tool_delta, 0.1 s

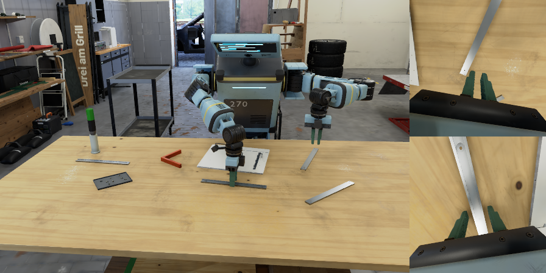R 108 663 1235, 0 100 0, 25 0 97, 44. L 497 560 1407, 0 100 0, 96 -1 -28, 14. Base. Camera 681, -1 35 94, 100 2 0

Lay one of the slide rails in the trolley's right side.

R500500506500500500500 L500500500500500500500 B500500500
